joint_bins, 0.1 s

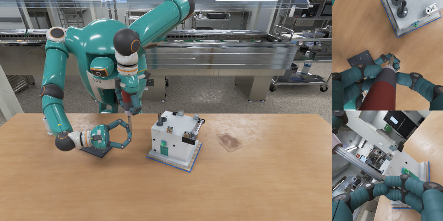R joints 69 8 -40 42 -46 66 -139, 507 191 155, -22 98 -1, 63 13 -76, 0, tips 0 -6 129, 12 4 130, -12 4 130. L joints 131 60 -118 86 -48 74 74, 511 191 263, -11 -10 -99, 78 60 -15, 21, tips 0 19 129, 12 -17 130, -12 -20 130. Torso joints 457. Base. Camera 1057 323 607, -84 0 -54, 0 100 0

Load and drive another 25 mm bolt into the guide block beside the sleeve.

128 128 128 128 128 128 128 0 128 128 128 128 128 128 128 128 128 129 128 128 128 128 129 129 12 128 128 128 128 128 128 128 128 128 128 128 128 128
